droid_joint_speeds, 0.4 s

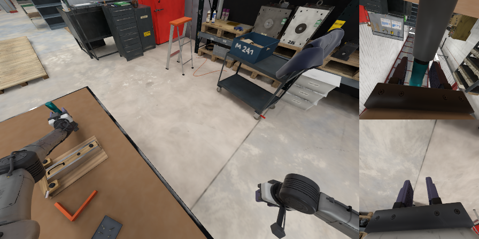R joints 79 62 -97 128 76 -80 67, 389 -269 158, 0 1 -100, 0 100 0, 32. L joints 35 66 -62 34 -46 -35 149, 444 920 144, 51 86 0, -86 51 0, 50. Torso joints 338. Base. Head 20 52. Camera 231 26 721, 58 21 -79, 34 -94 0

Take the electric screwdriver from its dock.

[0.00, 0.00, 0.00, 0.00, 0.00, 0.00, 0.00, 0.66, 0.11, -0.10, -0.03, -0.26, -0.20, 0.12, 0.16, 0.47, 0.000, 0.000, 0.000, 0.000, 0.00, 0.00]
